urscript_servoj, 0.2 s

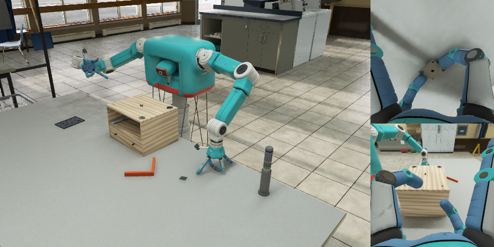R joints 30 55 -13 98 -36 67 -113, 445 -216 1095, 0 100 0, 71 0 -71, 40, tips 0 -27 111, 90 0 114, 0 27 111, -96 0 109. L joints 48 89 -86 86 -81 49 -100, 357 594 759, 0 0 -100, -24 -97 0, 30, tips 0 22 111, 96 0 108, 0 -22 111, -93 0 111. Torso joints 432. Base. Camera 1349 1373 1588, -64 -63 -43, -70 71 0
servoj([0.5278, 0.9594, -0.2241, 1.7121, -0.6352, 1.1740, -1.9763]) # right
rq_move(174) # right
set_thumb([0.000, -0.027, 0.111]) # right
set_index([0.090, 0.000, 0.114]) # right
set_middle([0.000, 0.027, 0.111]) # right
set_ring([-0.096, 0.000, 0.109]) # right
servoj([0.8371, 1.5554, -1.4992, 1.4953, -1.4076, 0.8465, -1.7469]) # left
rq_move(194) # left
set_thumb([0.000, 0.022, 0.111]) # left
set_index([0.096, 0.000, 0.108]) # left
set_middle([0.000, -0.022, 0.111]) # left
set_ring([-0.093, 0.000, 0.111]) # left
set_torso([0.432])
set_base([0.000, 0.000, 0.0000])

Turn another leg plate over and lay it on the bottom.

servoj([0.5288, 0.9596, -0.2248, 1.7124, -0.6361, 1.1731, -1.9756]) # right
rq_move(175) # right
set_index([0.094, 0.000, 0.110]) # right
set_middle([0.000, 0.026, 0.111]) # right
servoj([0.8354, 1.5532, -1.4998, 1.4926, -1.4062, 0.8453, -1.7479]) # left
rq_move(210) # left
set_thumb([0.000, 0.019, 0.111]) # left
set_index([0.096, 0.000, 0.109]) # left
set_middle([0.000, -0.016, 0.111]) # left
set_ring([-0.096, 0.000, 0.108]) # left
